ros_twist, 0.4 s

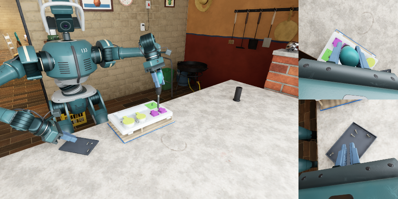R 464 -141 49, -1 70 -71, 100 1 0, 9. L 542 286 236, 32 12 -94, 35 -94 0, 34. Base. Camera 1163 -209 530, -74 51 -43, 57 82 -1

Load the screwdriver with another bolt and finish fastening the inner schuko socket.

right_twist: {linear: {x: 0.000, y: 0.000, z: 0.000}, angular: {x: 0.00, y: 0.00, z: 0.00}}
right_gripper: {position: 0.010}
left_twist: {linear: {x: 0.002, y: 0.004, z: -0.022}, angular: {x: 0.01, y: 0.00, z: 0.01}}
left_gripper: {position: 0.000}
cmd_vel: {linear: {x: 0.000, y: 0.000}, angular: {z: 0.000}}
